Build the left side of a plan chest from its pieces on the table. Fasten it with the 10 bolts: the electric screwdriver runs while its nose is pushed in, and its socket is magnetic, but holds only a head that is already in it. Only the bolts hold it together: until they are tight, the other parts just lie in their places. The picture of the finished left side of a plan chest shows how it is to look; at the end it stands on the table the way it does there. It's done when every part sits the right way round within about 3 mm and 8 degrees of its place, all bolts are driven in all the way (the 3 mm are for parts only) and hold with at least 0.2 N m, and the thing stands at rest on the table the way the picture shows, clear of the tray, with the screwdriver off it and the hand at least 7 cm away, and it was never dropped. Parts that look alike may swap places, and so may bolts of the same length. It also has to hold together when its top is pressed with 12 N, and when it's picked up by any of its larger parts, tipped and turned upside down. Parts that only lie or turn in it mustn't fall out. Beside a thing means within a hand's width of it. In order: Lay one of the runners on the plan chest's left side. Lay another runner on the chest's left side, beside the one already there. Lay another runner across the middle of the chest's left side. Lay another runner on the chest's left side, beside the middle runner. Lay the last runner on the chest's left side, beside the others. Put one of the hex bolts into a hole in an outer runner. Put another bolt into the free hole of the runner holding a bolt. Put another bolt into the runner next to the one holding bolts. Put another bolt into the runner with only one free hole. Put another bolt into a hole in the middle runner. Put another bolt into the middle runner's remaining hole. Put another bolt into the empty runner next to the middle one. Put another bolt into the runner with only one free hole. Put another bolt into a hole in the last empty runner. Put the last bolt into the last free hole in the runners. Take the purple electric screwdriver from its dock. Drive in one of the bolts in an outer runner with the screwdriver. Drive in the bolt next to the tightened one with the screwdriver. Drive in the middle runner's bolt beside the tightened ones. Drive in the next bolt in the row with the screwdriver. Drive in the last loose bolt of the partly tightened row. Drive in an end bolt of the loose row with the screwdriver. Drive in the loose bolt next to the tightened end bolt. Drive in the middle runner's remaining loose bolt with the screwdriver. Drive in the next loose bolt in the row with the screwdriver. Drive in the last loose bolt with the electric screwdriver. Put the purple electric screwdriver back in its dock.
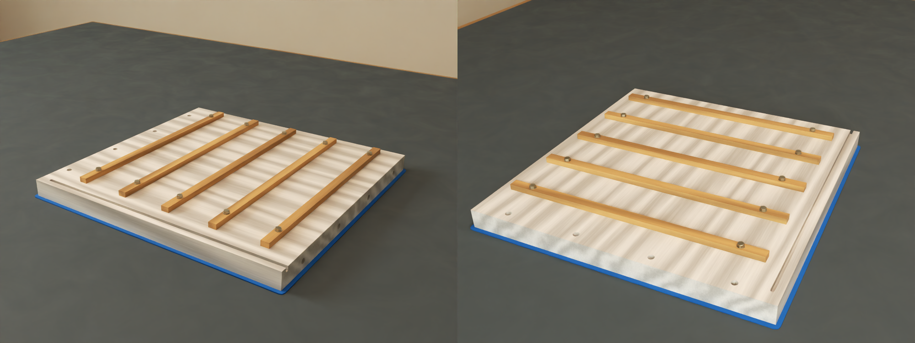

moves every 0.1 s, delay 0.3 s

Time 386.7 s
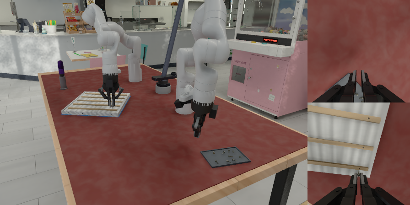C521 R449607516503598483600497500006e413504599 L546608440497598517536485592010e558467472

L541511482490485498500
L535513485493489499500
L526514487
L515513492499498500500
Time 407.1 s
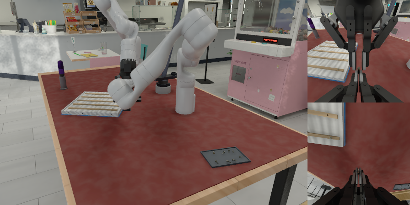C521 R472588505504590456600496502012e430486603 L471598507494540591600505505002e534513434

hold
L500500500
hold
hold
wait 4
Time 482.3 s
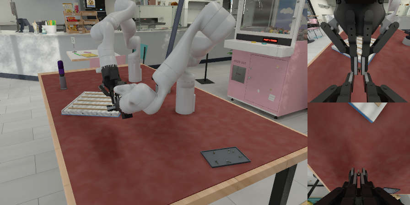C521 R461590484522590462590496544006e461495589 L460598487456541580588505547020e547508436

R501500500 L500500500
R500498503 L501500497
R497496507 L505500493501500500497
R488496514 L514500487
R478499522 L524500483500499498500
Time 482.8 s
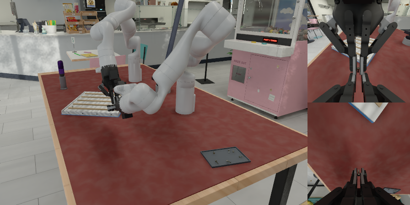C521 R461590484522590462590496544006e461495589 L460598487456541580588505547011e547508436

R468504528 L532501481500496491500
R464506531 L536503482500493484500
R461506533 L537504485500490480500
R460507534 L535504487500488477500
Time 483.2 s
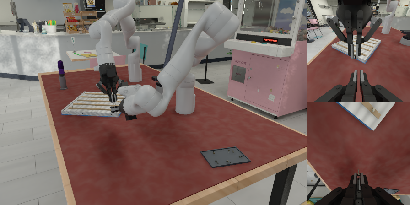C521 R454590492522590461590497544006e456488594 L467598481456542579588502548006e552506438

R459507533500500499500 L534503487500487477500
R459507531 L533502487500487477500
R460509533 L533504487499486478500
R460510535 L533505487499485478500
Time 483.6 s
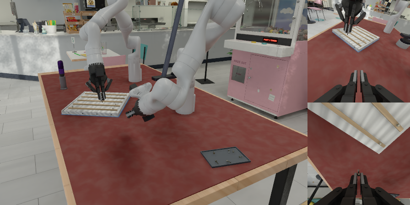C521 R440592504522589461590496544006e448483600 L480600475458553574578480559006e554496443

R458509535 L535505487499484478500
R458508533 L535504486498483479500
R461510532500500499500 L536503486497483480500
R465513530 L536503487497482481500
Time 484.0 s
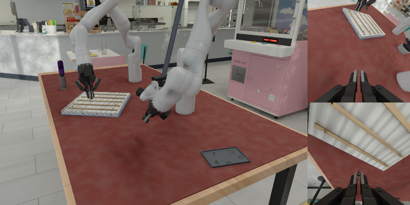C521 R420596520523589461590496544006e433480608 L496602469463568564549456575006e552482453

R470514526 L533505488497481482500
R477513519 L533506489497481482500
R487512511500500500500 L533504487496481483500
R495510505 L534502487496480483500
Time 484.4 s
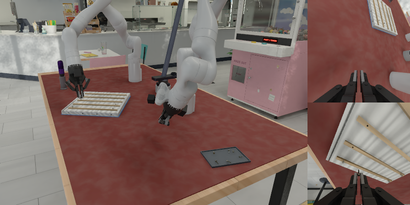C521 R404601533524589461590495544006e421480613 L511604463469580552513450585006e551474461

R500505501 L534502487496479484500
L533503487495479485500
L533503487494478486500
L532502487494478487500
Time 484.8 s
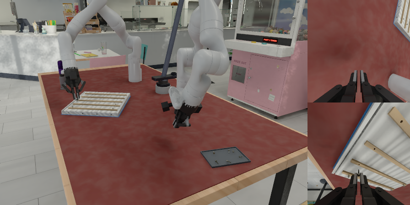C521 R400605537524589461590495544006e417482614 L524606457476589540475455586006e549469467

L533502488494477487500
L533502487494477488500
L533503488493477489500
L533504487492477490500
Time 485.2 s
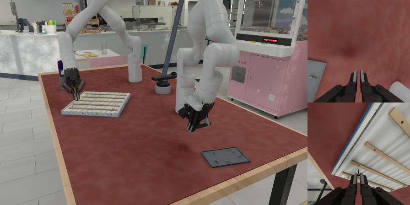C521 R400605537524589461590495544006e418482614 L537608451483595528445468577006e547466471

L533505488492477490500
L534506488492477491500
L536507487492478493500
L538509487492480494500
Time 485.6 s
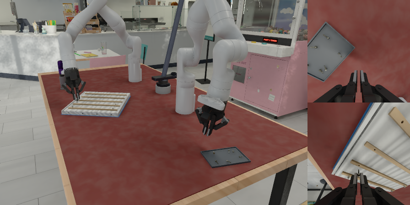C521 R400605537524589461590495544006e418482614 L553610444492599512415487551006e546464475

L534512488494487496500
L526514490497494498500
L514513495
L504509499
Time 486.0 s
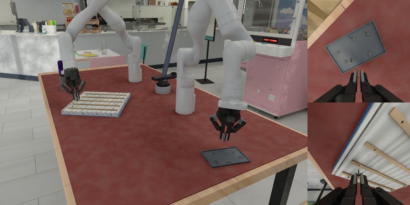C521 R400605537524589461590495544006e418482614 L568613438500600500403500523006e550465473

L500505501
hold
L500500500500500500500
hold
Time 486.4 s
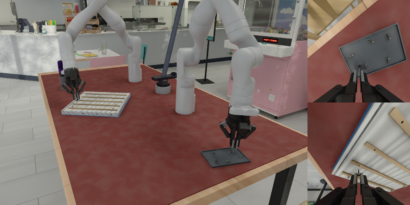C521 R400605537524589461590495544006e418482614 L574618436501600498402501520006e553468469

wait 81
L500500500500500500504
R499501501 L499500500502500500504
R499501502501500499500 L499500499504501499504
R499502503502500499500 L499500498507502498500
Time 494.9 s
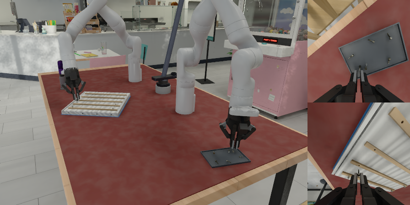C521 R400605537524589461590495544006e418482614 L574618436501600498402502520006e553468469

R499503503502500499500 L499500497510503498497
R500504501502500499500 L498500497510503498500
R500503500 L498500497508503498500
L499501497505502499500
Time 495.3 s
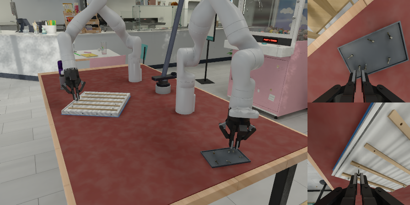C521 R399606538524589462590494543006e417483613 L573618436503600505402501522005e548471465

R500501500 L499503498
R500501500 L500504500501500500500
L499503500
L500502500
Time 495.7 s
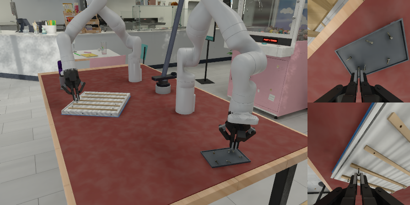C521 R399607538525590463590493543006e417484612 L573618435505599515403501525004e545475460

L500502500
hold
hold
R500500500 L499500501500500500497
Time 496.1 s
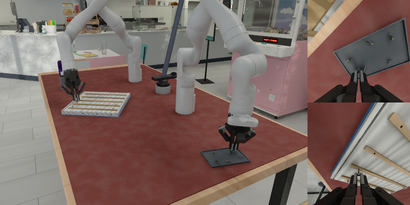C521 R399607538525590463590493543006e417484612 L573620435505599516403501525004e545475460

L498500503
L498500505
L498502506500500500507
L498502505
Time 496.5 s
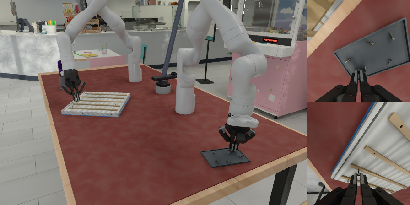C521 R399607538525590463590493543006e417484612 L572620435505599516403501525002e545475460

L500500500
hold
hold
hold
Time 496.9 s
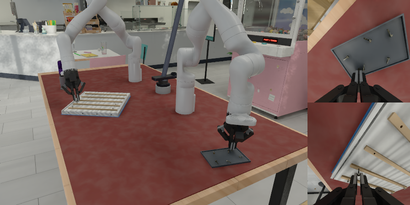C521 R399607538525590463590493543006e417484612 L572620437505599516403501525004e545474461

hold
hold
hold
L500501501
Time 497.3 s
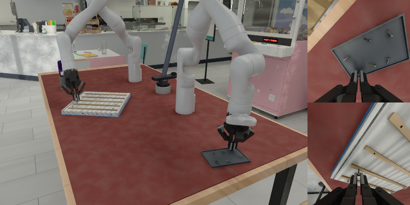C521 R399607538525590463590493543006e417484612 L572620436505599515403501525004e545474461

L500501502
R500500500501500500500 L499501503
L498500503
L498500503
hold
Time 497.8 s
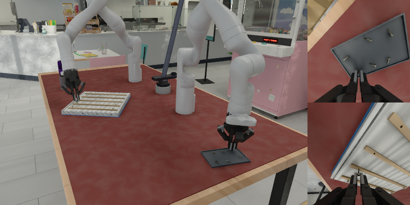C521 R399607538525590463590493543006e417484612 L572620437505599515403501525004e545474461

hold
hold
hold
hold
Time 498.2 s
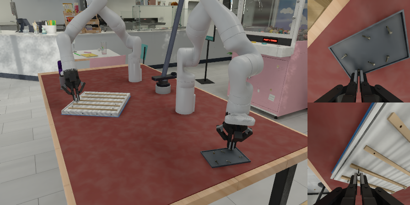C521 R399607538525590464590492543006e417484612 L571620438505599515403501525004e545474461

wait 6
R501500500500500499500
R501500500499500498500
hold
R499501500499500499500
R500502499
R499503500
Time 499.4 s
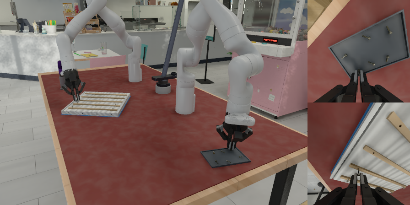C521 R399607539526589464590491543006e416484612 L571620438505599515403501525004e545474461

R500502500
R500502500
R500503500
R500503500
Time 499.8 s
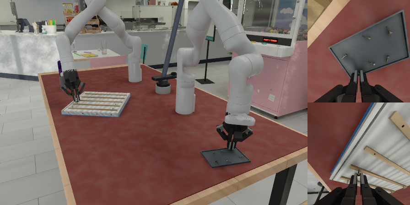C521 R399608538527589463590491543006e415485612 L571620438505599515403501525004e545474461

R500502500
hold
hold
hold
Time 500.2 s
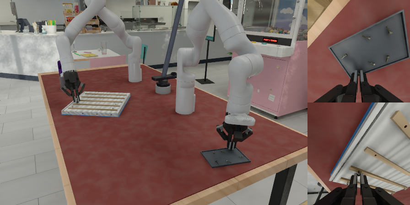C521 R399609538527589463590491543006e415486612 L571620438505599515403501525004e545474461

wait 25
R500500500500500500514 L500499500
R500500500500500500506 L500496500
R500499500 L500492500500502500506
R501495500 L501490499500507501500
R500491499 L501491499499513503500
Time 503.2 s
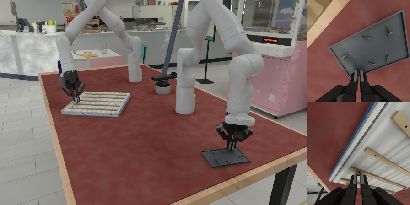C521 R399609538527589463590491543016e415486612 L571620438505599516403501525004e545474461

R499489499 L502494499498519504500
R498492500 L502496499498524505500
L502497499498527505500
R500499500 L502497499497528504500
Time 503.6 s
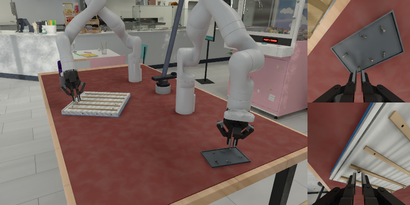C521 R399607538527589463590491543012e416484613 L572616438504599514408499538010e547471465

L501497499497528504500
L502497499497527504500
L502498499497527504500
L503497498497528503500
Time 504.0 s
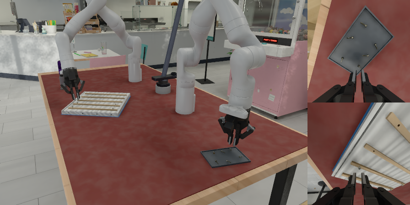C521 R399605538527589463590491543012e416484613 L572615438503600509427496568010e552468469

L503497498497528502500
L502499499497527502500
L502500499496527502500
L502502499497524502500
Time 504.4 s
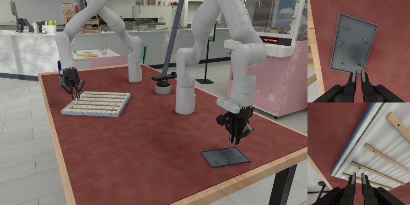C521 R399605538527589463590491543012e416484613 L574613438501600504461496592010e559466473

L502507499498518501500
L501511500499512501500
L500511500
L500507500
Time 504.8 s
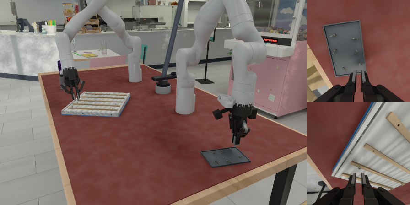C521 R399605538527589463590491543012e416484613 L575614437499600499503501600010e567466477

hold
L500501500
hold
hold
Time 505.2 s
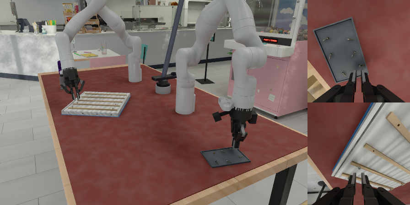C521 R399605538527589463590491543012e416484613 L575618437498600499510501599010e569468475

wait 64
L499499499500501500500
L498499498500503500500
L496497497500507500500
L494496497500511500500
L492494497499516500500
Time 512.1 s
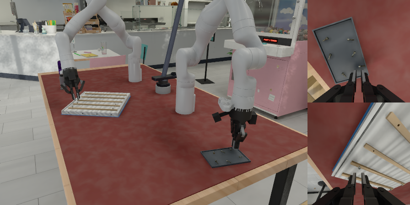C521 R399605538527589463590491543012e416484613 L575617437498600499512501599010e569468475

L490494497500520500500
L488494496500522500500
L488496495500522500500
L489502495500518500500
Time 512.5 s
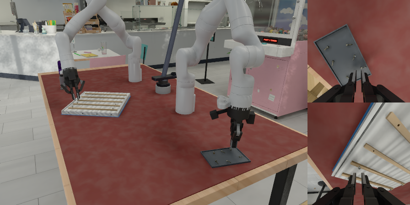C521 R399605538527589463590491543012e416484613 L572615436498600499534502594010e569467477

L490508495500512500500
L493510497
L497507499
L500504501500500500500
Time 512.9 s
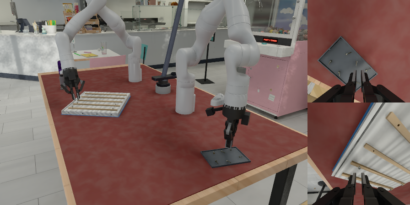C521 R399605538527589463590491543012e416484613 L568616434498600499557502582010e569468476

hold
hold
L500500500
hold
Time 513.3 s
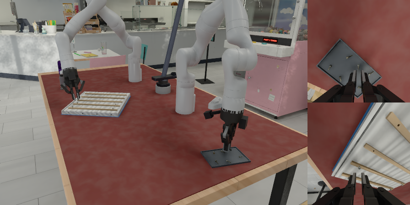C521 R399605538527589463590491543012e416484613 L567618434498600499558502581010e569469474

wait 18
L499501500
L499502500500499500500
L499503500500498500500
L499504500
L499505500500499500500
L500505500
